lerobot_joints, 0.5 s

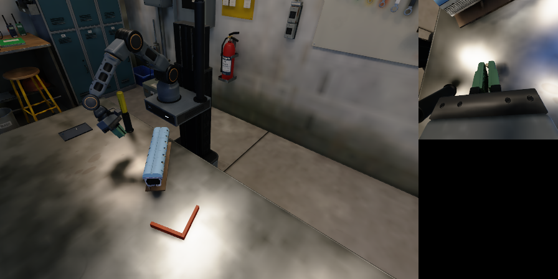R joints -8 38 96 36 65 46, 491 165 856, -28 50 -82, 86 51 2, 6. Torso joints 430. Base. Camera 835 1017 1476, -60 -51 -62, -66 75 2
{"j1.pos": -8.2, "j2.pos": 38.1, "j3.pos": 95.9, "j4.pos": 36.4, "j5.pos": 65.1, "j6.pos": 46.3, "grip.pos": 6, "t1.pos": 430.0, "forward.pos": 0.0, "left.pos": 0.0, "turn_left.pos": 0.0}

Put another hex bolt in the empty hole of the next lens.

{"j1.pos": -17.0, "j2.pos": 45.5, "j3.pos": 86.9, "j4.pos": 49.0, "j5.pos": 80.3, "j6.pos": 41.9, "grip.pos": 0, "t1.pos": 430.0, "forward.pos": -0.1, "left.pos": 0.0, "turn_left.pos": 0.0}
